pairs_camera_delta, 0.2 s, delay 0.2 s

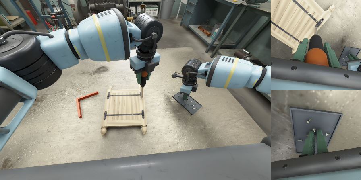R 307 46 596, 20 71 67, 58 -64 50, 7. L 37 -51 453, 0 62 79, 87 -40 30, 37. Base. Head -5 52. Camera 1274, 0 -62 -79

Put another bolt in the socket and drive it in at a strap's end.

R: position x=+0 y=+1 z=+1 grip=+1 | L: position x=-1 y=+1 z=-1 rotation rx=-0.1 ry=-0.1 rz=+0.1 grip=-37 | base forward=+0 left=+0 turn_left=+0.0
